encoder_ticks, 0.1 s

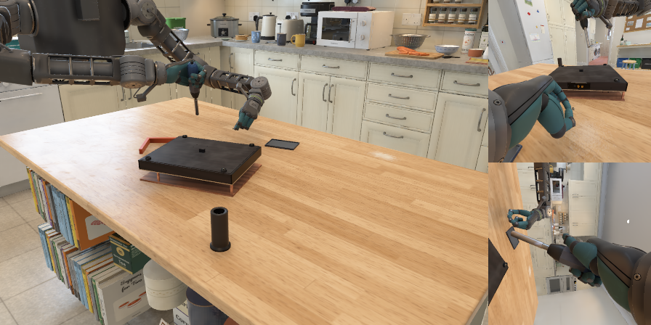R joints 72 34 -89 99 -45 1 66, 585 89 280, 74 49 -46, -32 85 41, 0, tips 65 96 78, 21 32 75, 5 29 62, -11 30 64. L joints 4 41 -2 82 100 -76 -49, 461 322 63, -20 -53 -83, -71 66 -25, 0, tips 18 -41 105, 19 -54 107, 7 -45 63, -10 -43 56. Torso joints 363. Base. Camera 1432 -708 521, -62 69 -38, 75 67 -1
2862,2434,1040,3172,1535,2055,2800,0,65,96,78,21,32,75,5,29,62,-11,30,64,2095,2512,2027,2982,3186,1181,1489,0,18,-41,105,19,-54,107,7,-45,63,-10,-43,56,363,0,0,2048

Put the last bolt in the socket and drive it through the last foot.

2823,2342,1068,3109,1551,2048,2797,0,65,96,80,21,32,70,5,32,58,-11,33,60,2033,2500,2073,3031,3198,1244,1576,0,19,-46,103,20,-48,104,7,-45,63,-10,-43,56,363,0,0,2048
